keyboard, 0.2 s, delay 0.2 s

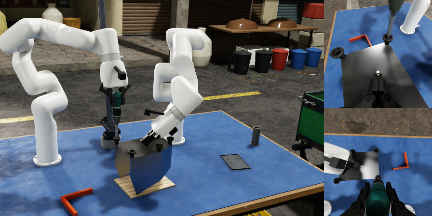R -155 510 1493, 19 92 -34, -88 1 -47, 34. L -26 676 1487, -70 70 -14, -19 0 98, 2. Camera 882, 2 34 94, 100 -5 0

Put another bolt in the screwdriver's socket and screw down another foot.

R> f1 x34 L> x2
